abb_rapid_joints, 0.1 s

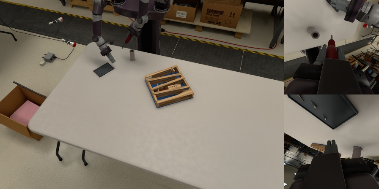R joints 8 40 74 45 82 41 -11, 479 -98 69, 27 63 -73, -88 -16 -45, 2. L joints -13 16 38 113 76 33 -70, 334 7 224, -5 -52 -85, -17 -84 52, 34. Torso joints 787. Base. Camera 1702 611 1372, -58 -23 -78, -31 95 -4
T_ROB_R: MoveAbsJ [7.7,40.0,74.5,44.8,82.3,41.4,-10.9], vmax, fine, tool0;
T_ROB_R: g_MoveTo 2.5;
T_ROB_L: MoveAbsJ [-12.9,16.1,37.6,112.7,75.7,32.6,-69.7], vmax, fine, tool0;
T_ROB_L: g_MoveTo 34.4;
Set_torso [787.2];
Set_base [0.0,0.0,0.0];

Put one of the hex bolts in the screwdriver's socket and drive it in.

T_ROB_R: MoveAbsJ [9.0,41.2,78.3,41.1,92.3,43.8,-15.3], vmax, fine, tool0;
T_ROB_R: g_MoveTo 5.2;
T_ROB_L: MoveAbsJ [-5.1,13.9,50.3,105.3,95.9,38.8,-87.9], vmax, fine, tool0;
T_ROB_L: g_MoveTo 24.6;
